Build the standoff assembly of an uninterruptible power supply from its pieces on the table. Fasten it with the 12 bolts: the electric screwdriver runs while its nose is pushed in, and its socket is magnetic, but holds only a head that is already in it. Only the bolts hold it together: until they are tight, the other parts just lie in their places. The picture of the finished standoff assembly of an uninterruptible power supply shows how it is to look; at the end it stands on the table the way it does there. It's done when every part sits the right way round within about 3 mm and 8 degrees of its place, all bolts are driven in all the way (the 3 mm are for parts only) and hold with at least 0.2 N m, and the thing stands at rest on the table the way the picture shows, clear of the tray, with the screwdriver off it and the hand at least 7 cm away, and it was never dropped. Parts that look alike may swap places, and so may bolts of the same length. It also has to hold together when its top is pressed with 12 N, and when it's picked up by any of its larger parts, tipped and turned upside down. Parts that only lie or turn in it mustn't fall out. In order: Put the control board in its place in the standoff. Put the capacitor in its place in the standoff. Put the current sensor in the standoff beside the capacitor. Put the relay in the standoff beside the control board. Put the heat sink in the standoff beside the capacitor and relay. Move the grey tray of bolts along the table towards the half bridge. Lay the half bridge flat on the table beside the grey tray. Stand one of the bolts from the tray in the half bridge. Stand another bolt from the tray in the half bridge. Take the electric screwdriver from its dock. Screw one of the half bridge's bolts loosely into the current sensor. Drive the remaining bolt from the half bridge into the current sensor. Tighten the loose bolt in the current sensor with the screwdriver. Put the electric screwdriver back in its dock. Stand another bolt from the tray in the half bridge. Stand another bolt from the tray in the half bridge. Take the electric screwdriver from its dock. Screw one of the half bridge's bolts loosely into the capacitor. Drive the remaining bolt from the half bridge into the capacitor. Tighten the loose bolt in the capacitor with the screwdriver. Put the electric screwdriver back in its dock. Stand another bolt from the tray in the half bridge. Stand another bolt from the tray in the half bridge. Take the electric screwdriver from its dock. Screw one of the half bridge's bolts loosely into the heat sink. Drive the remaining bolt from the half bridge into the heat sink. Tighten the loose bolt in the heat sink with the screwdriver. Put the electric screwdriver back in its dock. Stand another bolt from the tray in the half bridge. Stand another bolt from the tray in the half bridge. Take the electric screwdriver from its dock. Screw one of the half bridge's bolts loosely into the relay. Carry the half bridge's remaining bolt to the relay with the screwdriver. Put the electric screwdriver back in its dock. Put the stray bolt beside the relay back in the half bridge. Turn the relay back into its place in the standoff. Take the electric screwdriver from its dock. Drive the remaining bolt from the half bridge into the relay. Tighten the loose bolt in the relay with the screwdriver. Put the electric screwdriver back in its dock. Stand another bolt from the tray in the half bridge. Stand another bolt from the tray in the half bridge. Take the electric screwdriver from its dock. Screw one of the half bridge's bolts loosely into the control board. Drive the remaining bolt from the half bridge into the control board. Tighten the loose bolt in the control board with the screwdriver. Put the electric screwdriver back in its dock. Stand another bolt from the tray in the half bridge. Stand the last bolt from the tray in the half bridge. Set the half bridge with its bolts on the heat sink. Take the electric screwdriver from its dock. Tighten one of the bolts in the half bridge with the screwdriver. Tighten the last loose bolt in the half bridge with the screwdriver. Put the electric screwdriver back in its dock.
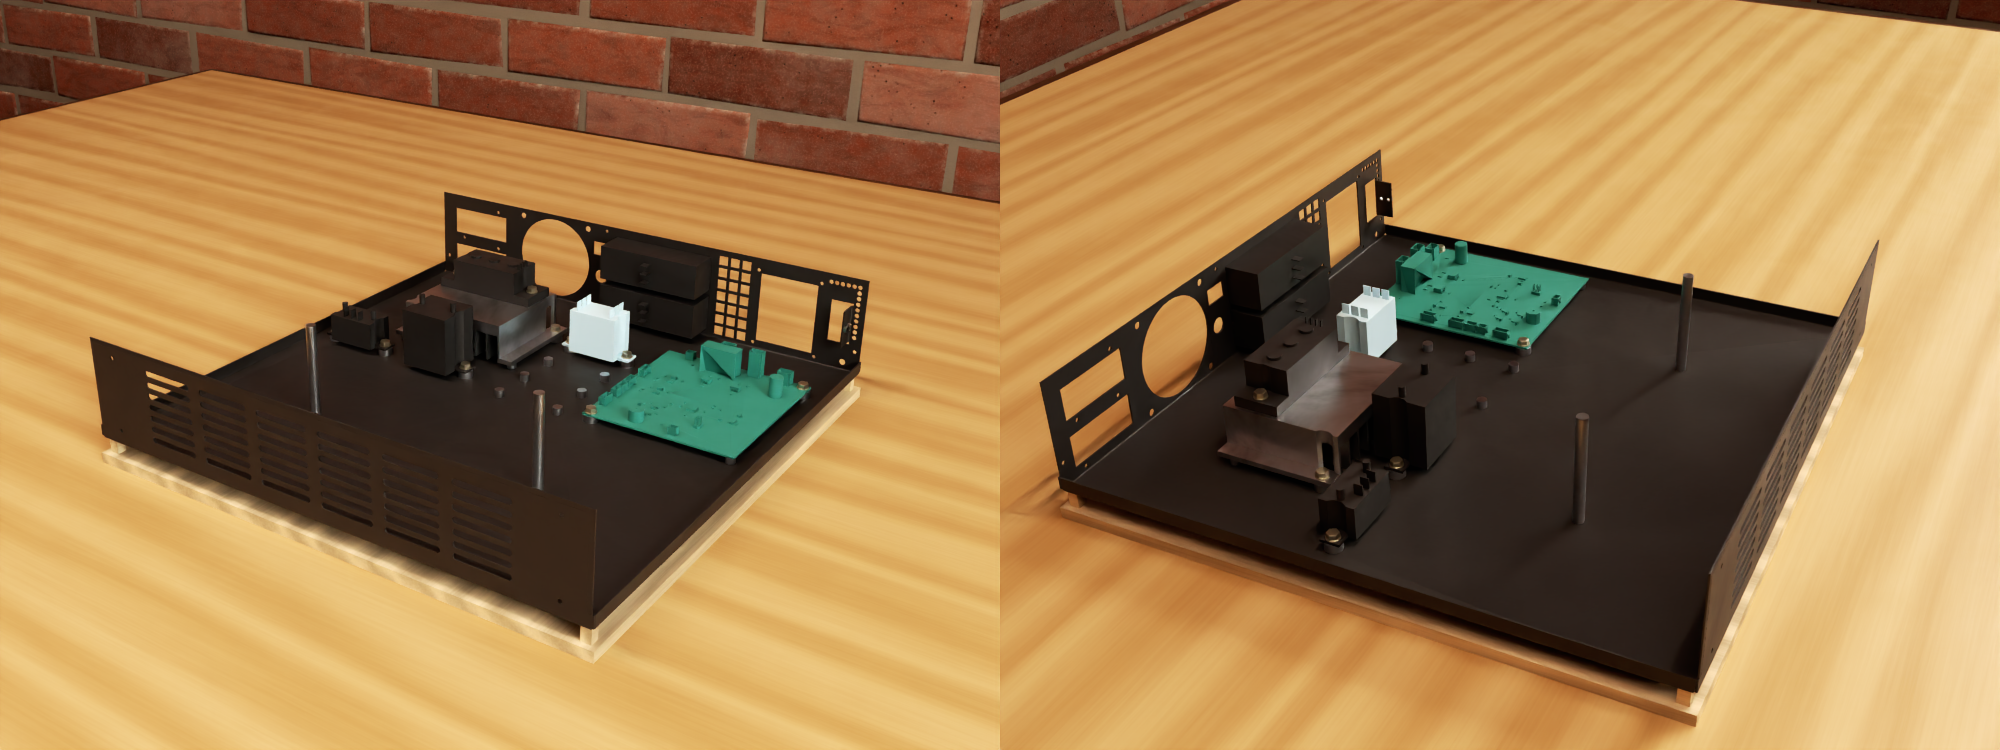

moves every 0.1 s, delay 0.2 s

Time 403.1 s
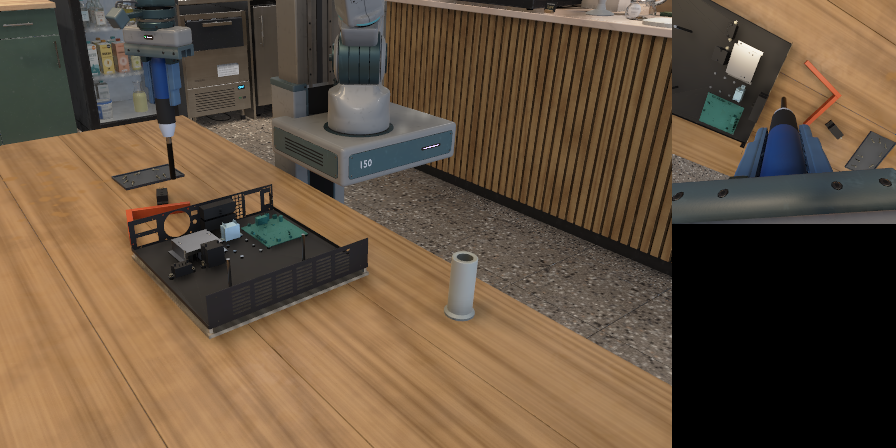C525 R423568521499600499410500543033e504482547

R483502543500531500500
R483508542501532500500
R482514542501531500500
R482522541500531500500
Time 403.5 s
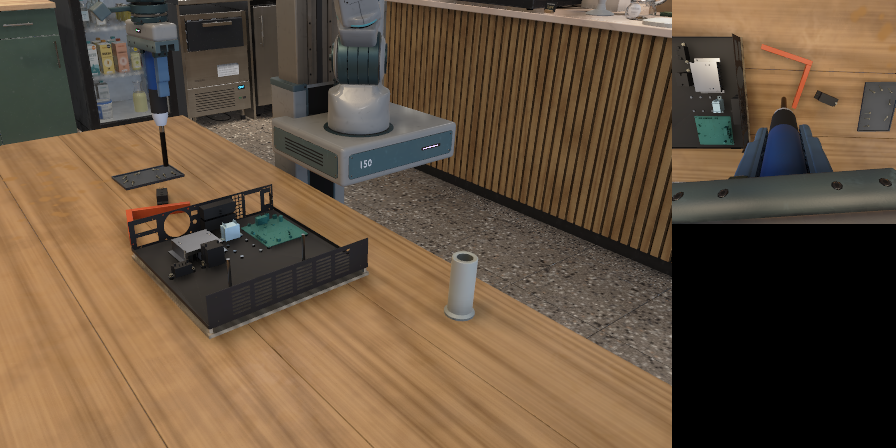C525 R416569539499600499438500578033e500483547

R482529541500531500500
R483533538500529500500e470520487
R485533532500524500500
R491525520500515501500
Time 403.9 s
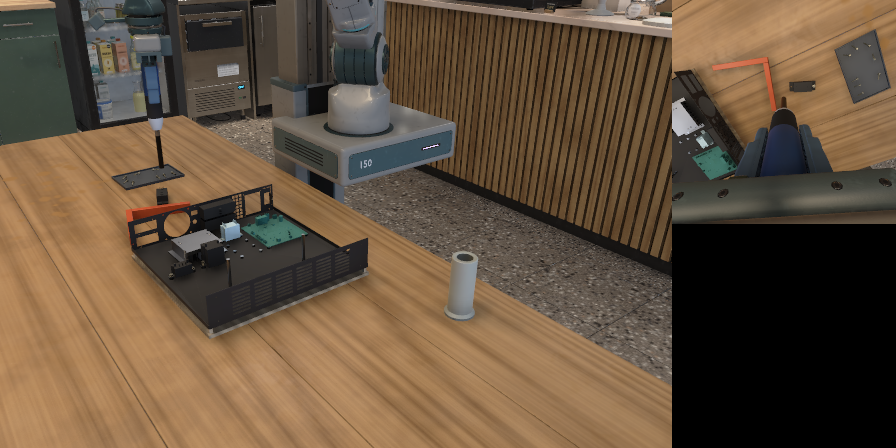C525 R409577556499600499478500598033e491487543

R497516509
R501506502
R501501500
hold
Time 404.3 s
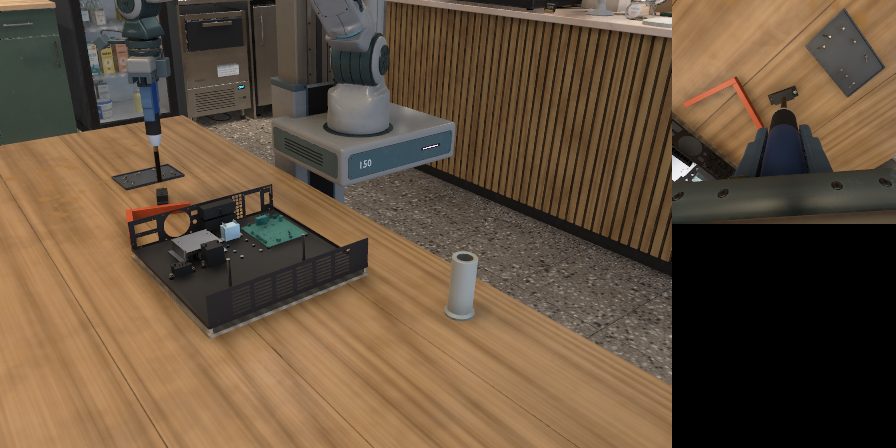C525 R405588565499600499501501600033e482493540

hold
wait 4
R500499502
R501500505
R501502510
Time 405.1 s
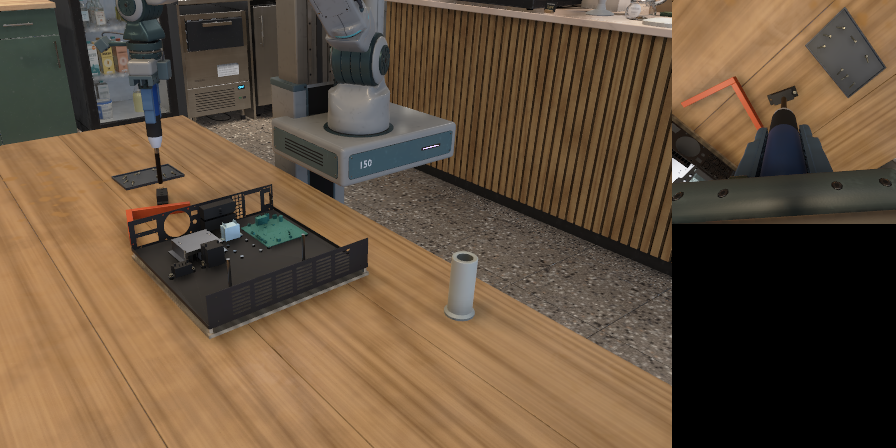C525 R405589565499600500501500600033e482493540

R502504514
R502506515
R503507513
R502507507
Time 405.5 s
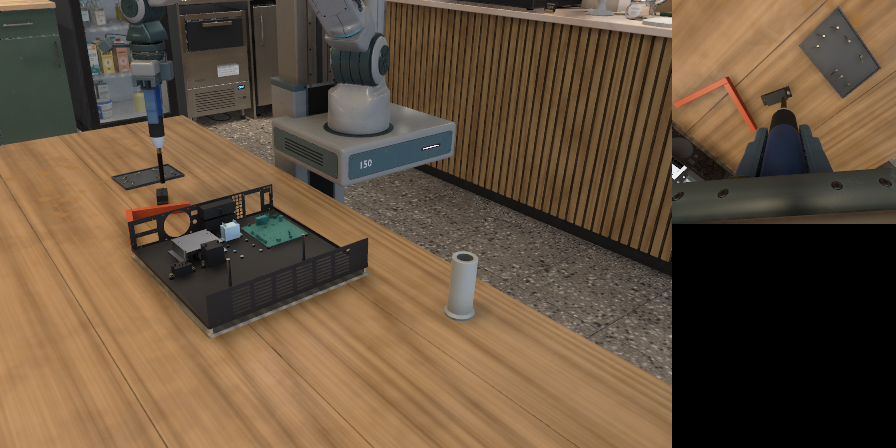C525 R406591570499600500501500600033e481493541

R501506503
R500506500
R500505499
R499503499
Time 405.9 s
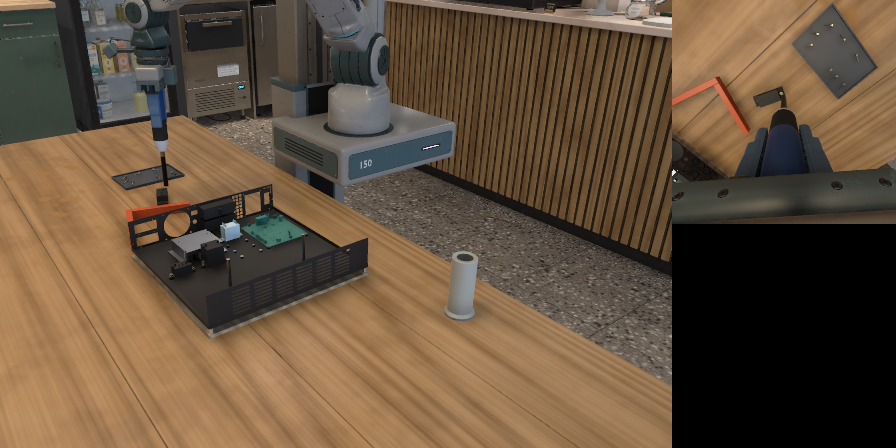C525 R406594572499600500501500600033e479493542

R498500500
R497499500
R497499499
R498498499
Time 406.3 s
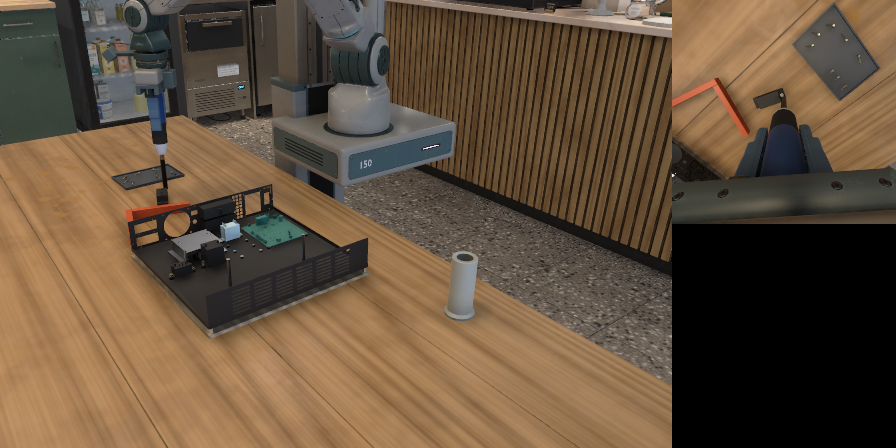C525 R406595572499600500501500600033e478494542

R499495499
R499495500
R497496499
R496499499
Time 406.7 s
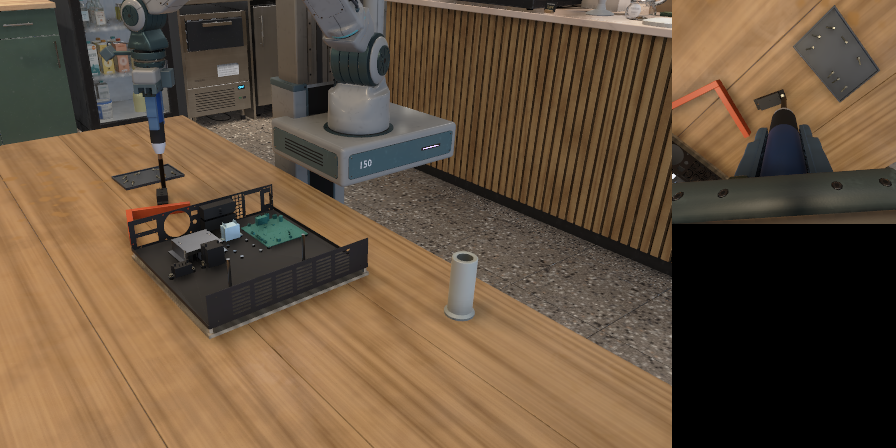C525 R405594572499600500501500600033e477494542

R497502499
R498503500
R498501500
R498500500
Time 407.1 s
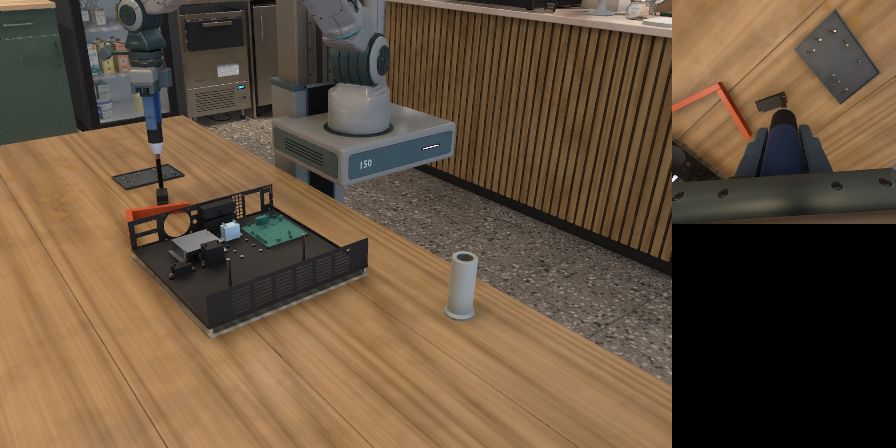C525 R404595571499600500501500600033e477495542

hold
hold
hold
hold
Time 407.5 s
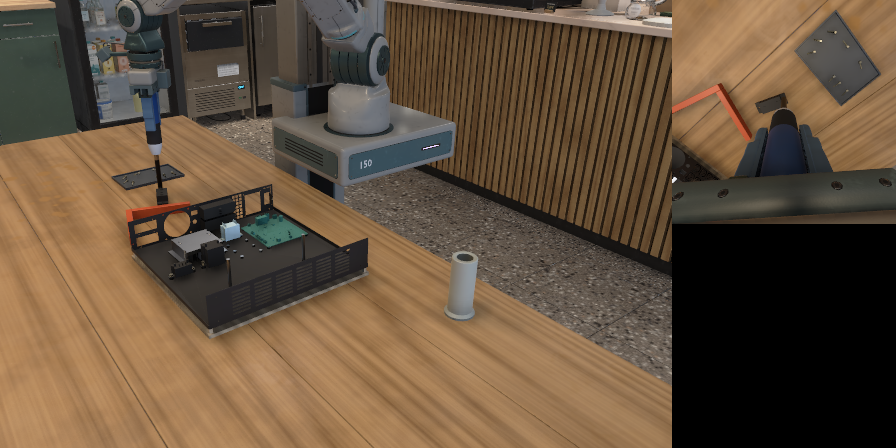C525 R403595571499600500501500600033e476495542

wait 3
R500499500
R501497501501499500500
R502496501501495500500e502500499
R502497501500488500500
R502500500500486500500
R500501501500491500500
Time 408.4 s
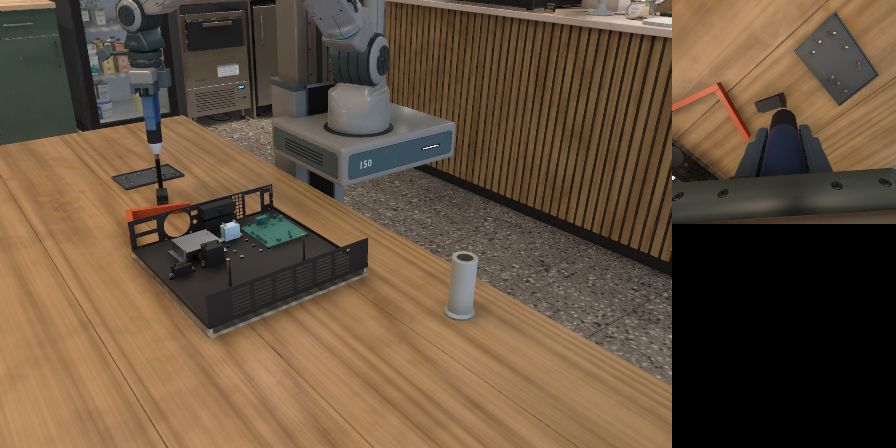C525 R403594571499600500498500600033e476495541

R500501500
R498500500
R498500500
R498500500
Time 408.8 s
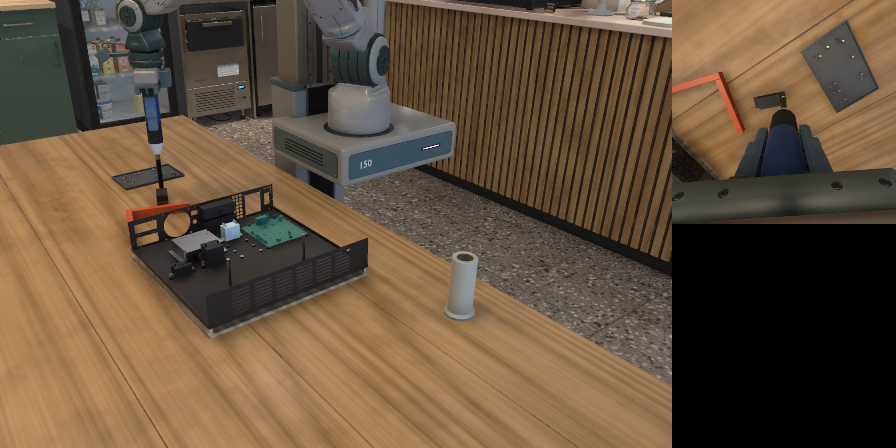C525 R403595571499600500485500599033e476494543

hold
R500500500
hold
hold
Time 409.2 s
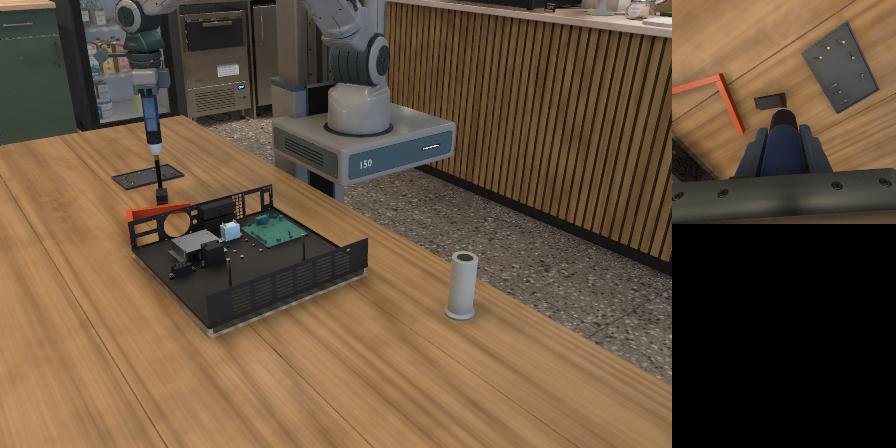C525 R403595571499600500485500599033e475495543

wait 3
R500499500500499500500
R501497500500498500500
R502497501500492500500
R502498501500485500500
R501500501500486500500
